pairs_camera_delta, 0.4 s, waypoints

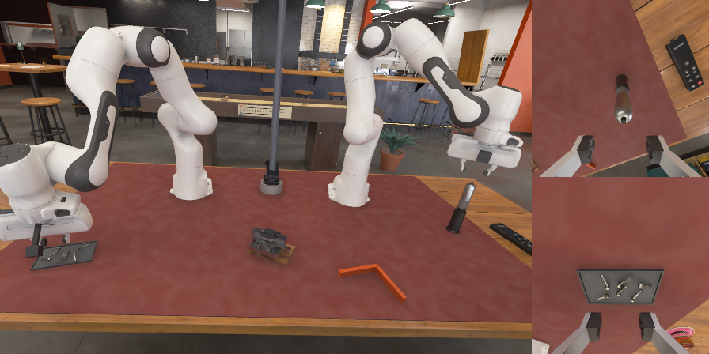R -582 174 760, -12 80 58, -95 9 -31, 40. L 754 -26 994, -6 91 42, 88 25 -41, 55. Camera 597, 6 -91 -41

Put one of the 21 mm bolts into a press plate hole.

R: position x=-5 y=-1 z=+10 rotation rx=-3.3 ry=+4.7 rz=+3.3 grip=-23 | L: position x=+0 y=+0 z=+0
